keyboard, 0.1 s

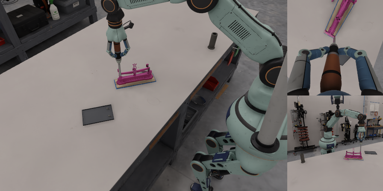R -124 610 854, -1 100 2, 26 2 -97, 23, tips 0 -24 144, 14 8 142, -16 8 143. Base. Camera 836, 0 73 69, 100 1 0

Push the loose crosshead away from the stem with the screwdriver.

> x15
